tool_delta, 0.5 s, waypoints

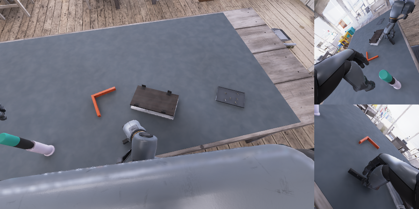R -107 643 170, 0 100 0, -52 0 86, 10, tips 17 34 124, 25 60 124, 6 60 124, -13 40 66. L -506 409 150, 0 100 0, -74 0 -68, 55, tips 17 -11 123, 27 -82 125, 6 -83 124, -16 -83 121. Base. Camera 690, 0 89 46, 100 0 0

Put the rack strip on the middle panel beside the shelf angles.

R499500528500500500499t500500500i500499500m500500500r500500500 L500500500500500500501t500501500i500500500m500500500r500500500 B500500500
